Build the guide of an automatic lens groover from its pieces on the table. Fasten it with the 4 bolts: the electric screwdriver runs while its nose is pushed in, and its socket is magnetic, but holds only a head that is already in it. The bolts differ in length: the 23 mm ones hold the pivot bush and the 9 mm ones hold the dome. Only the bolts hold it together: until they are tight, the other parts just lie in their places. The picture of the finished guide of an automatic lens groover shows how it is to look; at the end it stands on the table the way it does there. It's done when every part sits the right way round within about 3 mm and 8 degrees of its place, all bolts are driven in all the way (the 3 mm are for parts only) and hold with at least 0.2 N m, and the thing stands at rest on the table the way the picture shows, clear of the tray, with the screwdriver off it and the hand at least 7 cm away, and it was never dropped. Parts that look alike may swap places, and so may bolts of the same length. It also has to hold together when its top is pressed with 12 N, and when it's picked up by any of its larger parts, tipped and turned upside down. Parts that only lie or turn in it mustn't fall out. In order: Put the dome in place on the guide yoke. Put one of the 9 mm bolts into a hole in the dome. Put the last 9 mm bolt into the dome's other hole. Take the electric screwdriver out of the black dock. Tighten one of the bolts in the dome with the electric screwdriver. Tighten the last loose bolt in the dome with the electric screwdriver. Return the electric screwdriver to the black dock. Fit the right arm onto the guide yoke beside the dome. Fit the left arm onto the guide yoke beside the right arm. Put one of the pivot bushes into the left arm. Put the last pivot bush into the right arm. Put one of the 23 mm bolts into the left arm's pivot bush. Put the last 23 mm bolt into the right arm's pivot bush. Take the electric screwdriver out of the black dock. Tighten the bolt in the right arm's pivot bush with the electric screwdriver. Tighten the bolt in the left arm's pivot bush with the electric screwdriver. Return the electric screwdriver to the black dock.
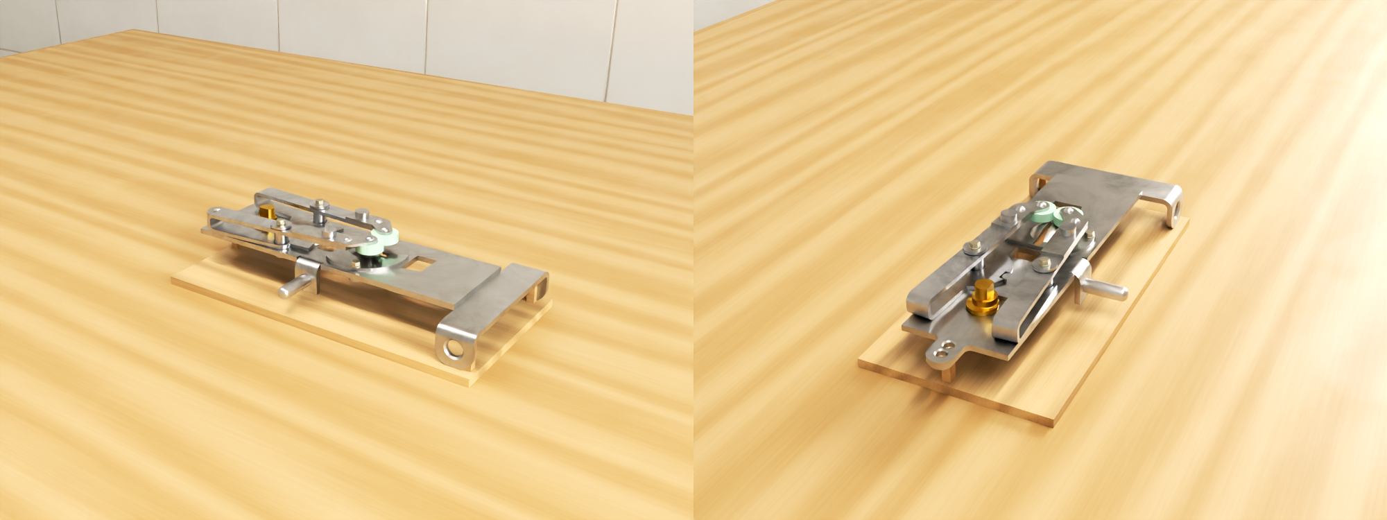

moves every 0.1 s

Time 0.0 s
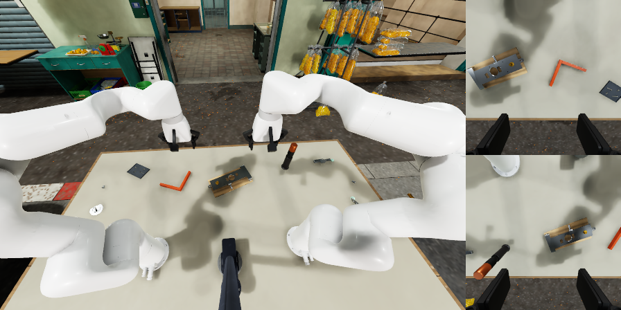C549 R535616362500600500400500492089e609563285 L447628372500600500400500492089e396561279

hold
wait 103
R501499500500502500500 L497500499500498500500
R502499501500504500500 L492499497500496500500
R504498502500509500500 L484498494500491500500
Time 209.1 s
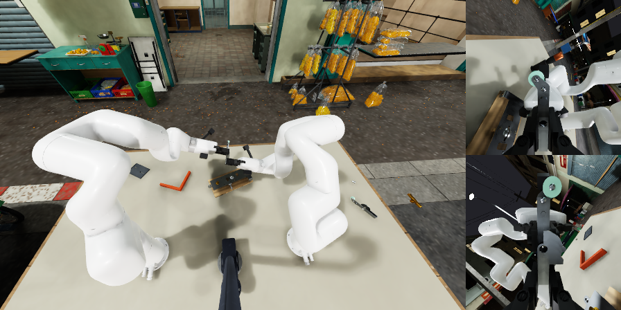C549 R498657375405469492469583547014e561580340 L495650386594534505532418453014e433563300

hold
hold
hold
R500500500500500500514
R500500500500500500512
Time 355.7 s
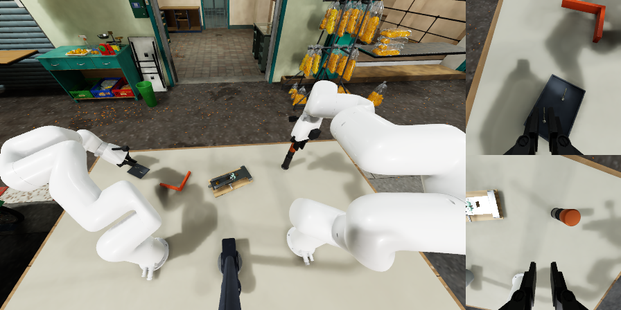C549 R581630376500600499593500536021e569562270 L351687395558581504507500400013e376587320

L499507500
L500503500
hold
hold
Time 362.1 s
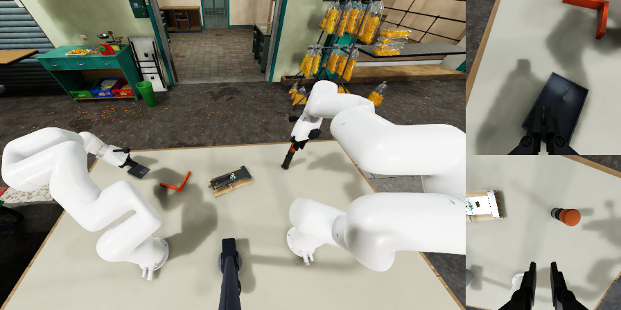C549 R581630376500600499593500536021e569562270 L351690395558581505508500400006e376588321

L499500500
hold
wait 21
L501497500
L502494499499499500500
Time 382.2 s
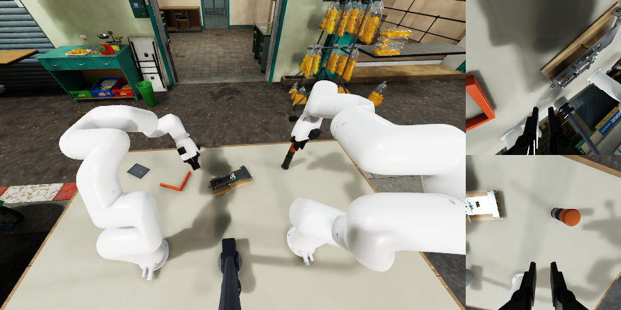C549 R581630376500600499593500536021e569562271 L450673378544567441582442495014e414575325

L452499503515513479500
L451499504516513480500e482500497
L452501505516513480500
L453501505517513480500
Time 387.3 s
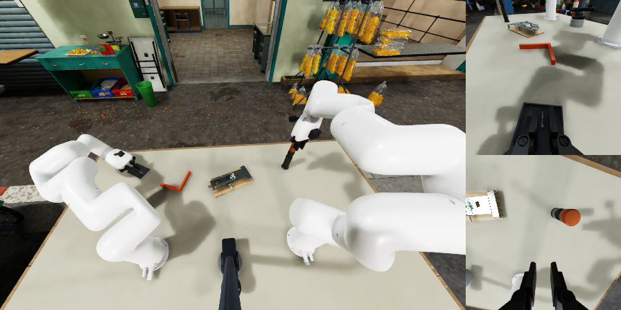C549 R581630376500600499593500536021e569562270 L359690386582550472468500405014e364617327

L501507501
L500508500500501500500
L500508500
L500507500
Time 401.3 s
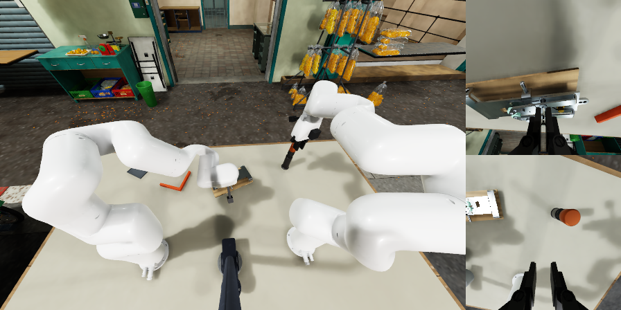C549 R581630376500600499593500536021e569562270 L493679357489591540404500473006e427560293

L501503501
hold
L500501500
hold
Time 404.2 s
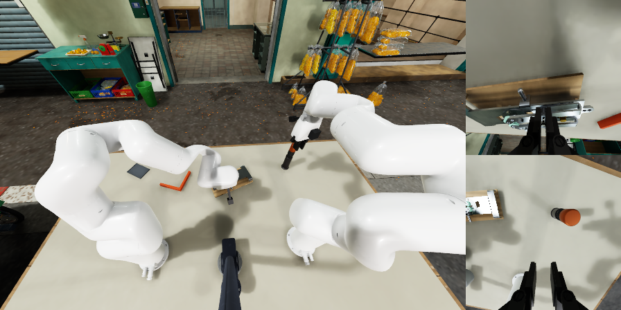C549 R581630376500600499593500536021e569562270 L493683357489591540404500473007e427562299

hold
hold
hold
hold
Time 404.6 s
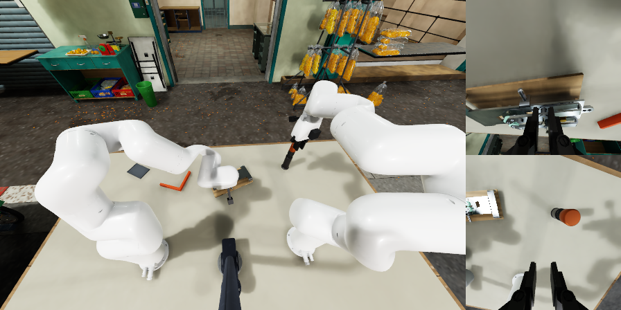C549 R581630376500600499593500536021e569562270 L493683357489591540404500473013e427562299

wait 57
R501500502500500500503 L500498500
R502499505 L499493500
R503498511500499500511 L497485501500497500500
R505498517500498500500 L492477501500492501500
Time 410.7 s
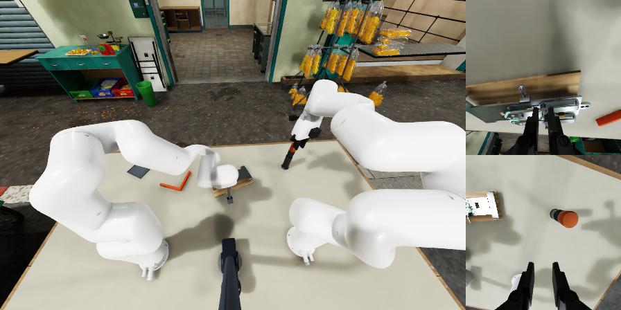C549 R582629378500600499593500537031e570561273 L492681357489591540404500472013e427561295

R507501522500497499515 L485471502499485501500
R509504526500497499500 L478467503499479501500
R509509529500496500517 L471465505498474501500
R510515529501496500500 L467467506498472501500
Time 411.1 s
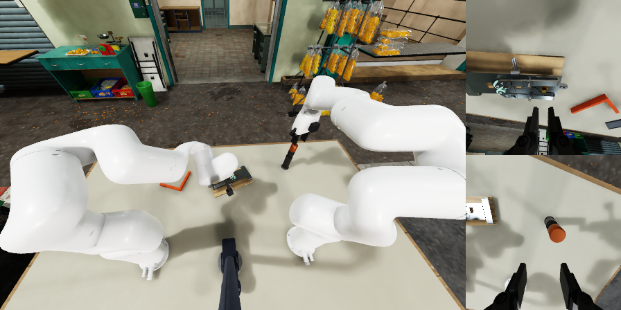C549 R585631389500600499591500541052e574559283 L484667358478591534415499447013e429559277

R508521524501497499506 L463473506497471500500e504502477
R506526520501497499500 L459474508497470499500
R505531514 L455478509497470497500
R503535508500499500500 L452482510497471496500
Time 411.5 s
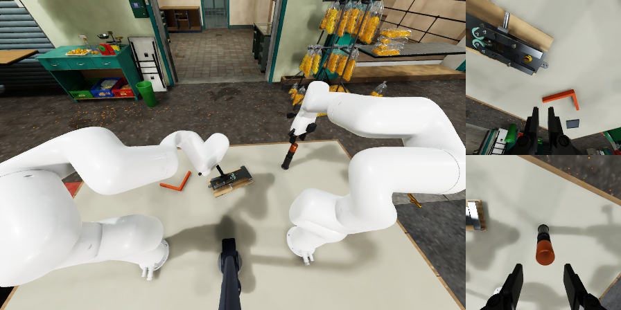C549 R588641397501600499589499545058e578558293 L468657361469593520443498418013e430560268

R500536503500499500500 L450487510497471495500
R499536500 L450489510498471494500
R499534499 L449491509499472493500
R499529499 L449494509499473491500
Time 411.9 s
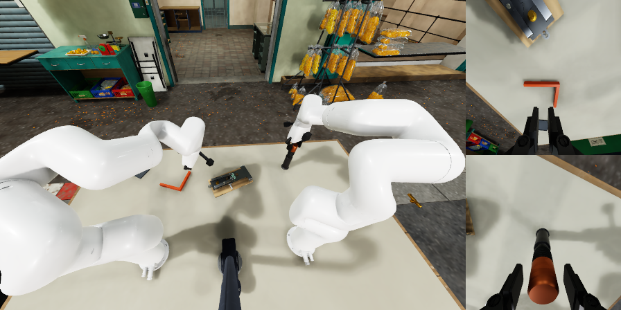C549 R588656398501600499589500546058e581558299 L448652365473596505480499402013e430560266

R498521500 L450496509500473490500
R499515500 L450498510501474489500
R499509499 L451500510502475488500
L457504509502479488500e499499507
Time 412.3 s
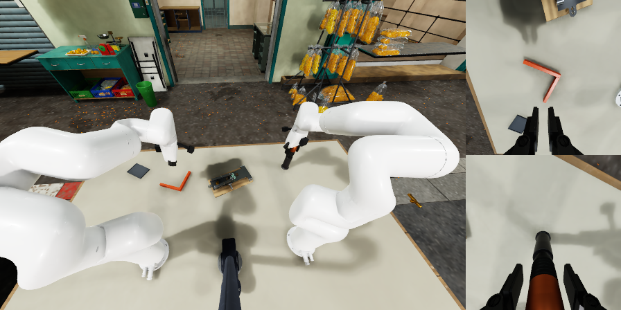C549 R588662398501600499589500546058e582559301 L427651369488599498518500402013e429559268

L464504507503483490500
R500500500 L474503505502488493500
L487501503501494496500
L495500502
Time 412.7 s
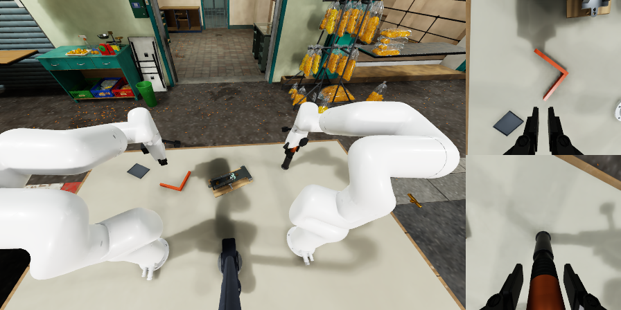C549 R587662398501600499589499546058e581559301 L416653371500600499535500407013e428559270

hold
L500500500
hold
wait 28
R500500500500500500462
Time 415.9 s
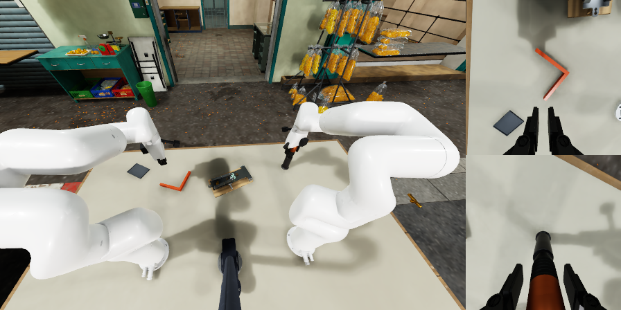C549 R588662398501600499589499546058e581559301 L416652371500600500536500407013e428559270

hold
hold
hold
hold
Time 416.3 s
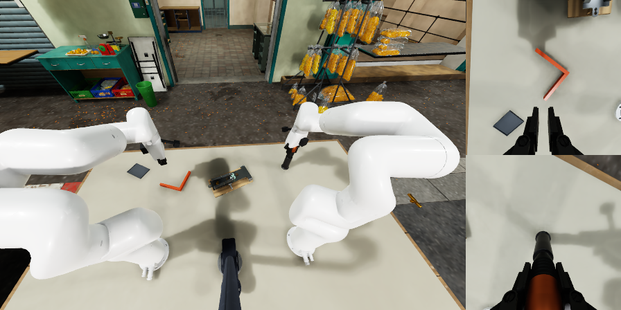C549 R588662398501600499589499546036e581559301 L416652371500600500536500407013e428559270

hold
hold
hold
hold
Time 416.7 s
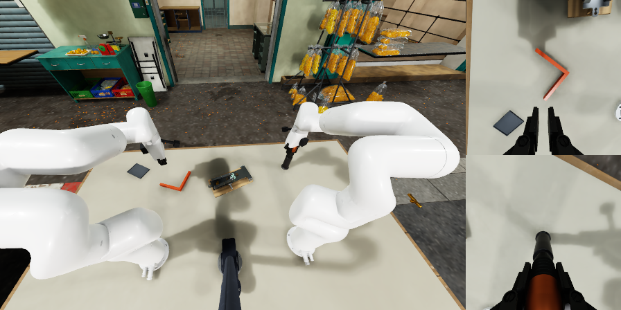C549 R588662398501600499589499546036e581559301 L416652371500600500536500407013e428559270

R500496499
R500491499
R499481499
R499471500
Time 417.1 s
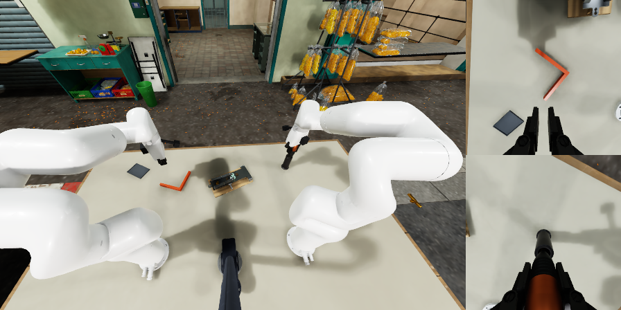C549 R587658397501600499589500546036e581558299 L415652371500600500536500407013e428559270

R500463502
R500462501
R500460500
R497459500
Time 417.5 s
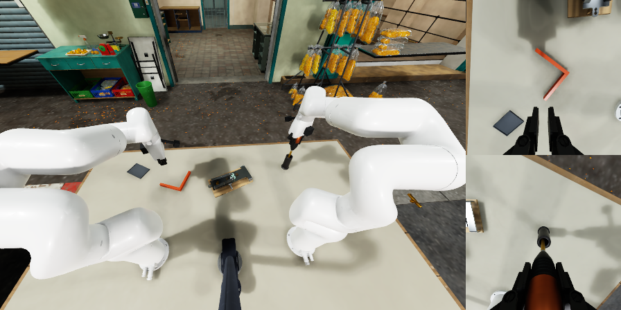C549 R587642397501600500589499546036e579558294 L415652371500600500536500407013e428559270

R490466496
R479472492e490501487
R466480487
R458485484
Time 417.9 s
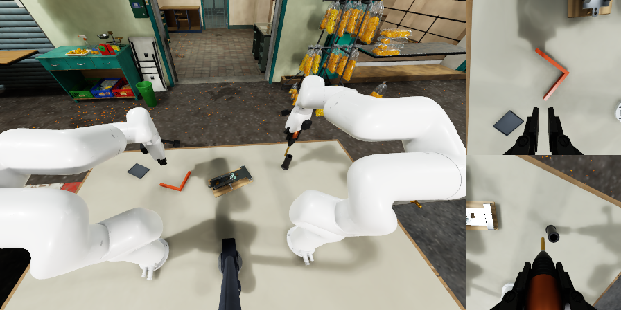C549 R577632394501600500589499546036e575558288 L416652371500600500536500407013e428559270

R452490481
R449492480
R450495481
R449498481
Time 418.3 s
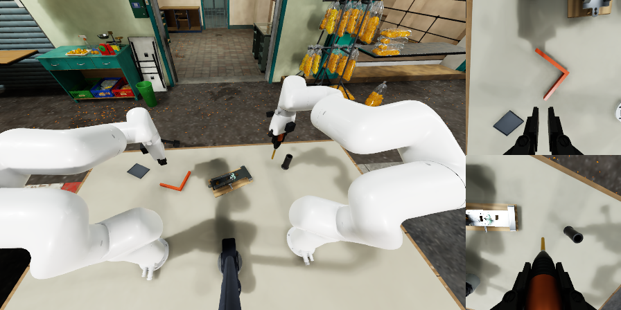C549 R559630386501600500589499545036e572559281 L416652371500600500536500407013e428559270

R447500480
R446500479
R446502480e494502492
R445503480500500501500
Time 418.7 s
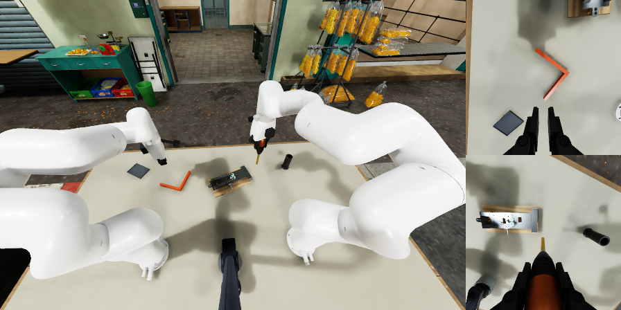C549 R534631377501600499589499546036e571560277 L415652371500600500536500407013e428559270

R447503480
R448502480
R448505480
R448507482
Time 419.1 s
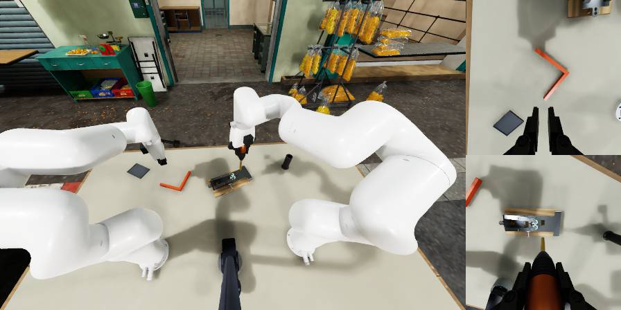C549 R512633368501600500589499546036e570560279 L416652371500600500536500407013e428559270

R453512482
R456514483
R465516486
R473515490501500501500
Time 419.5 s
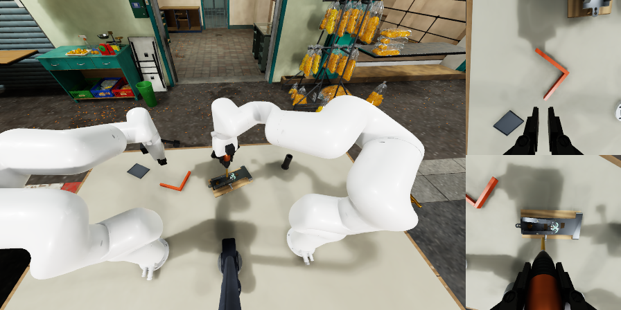C549 R495639362501600500589499545036e570559288 L416652371500600500536500407013e428559270

R484512495
R493509497
R499504500
hold
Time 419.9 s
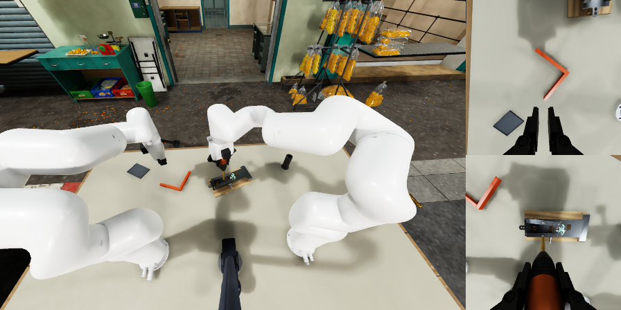C549 R492642361500600500589500545036e571559291 L415652371500600500536500407013e428559270

hold
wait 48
R500500500
R500502500
R500505500
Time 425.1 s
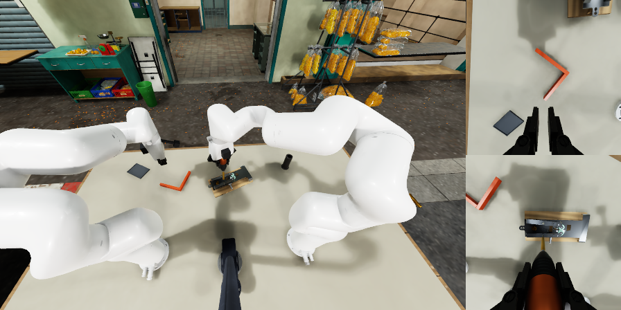C549 R492642361500600500589500546036e571559291 L416652371500600500536500407013e428559270

R500509499
R501513498
R501513498
R500509500
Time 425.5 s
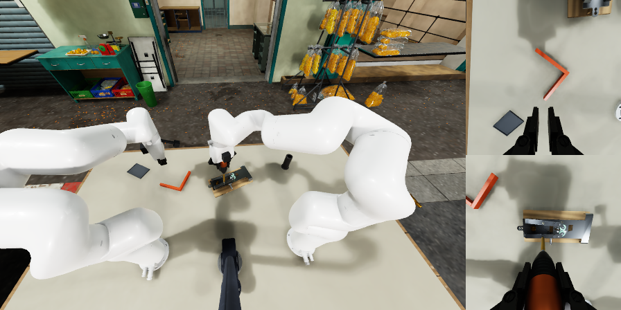C549 R493647360500600500589500546036e571559293 L416652371500600500536500407013e428559270

R499505500
R500503500
hold
hold
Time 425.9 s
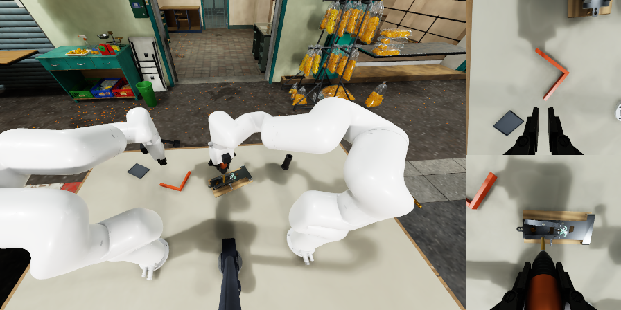C549 R492649360500600500589500546036e571559294 L416652371500600500536500407013e428559270

R500499500
hold
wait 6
R500501500
R501503500
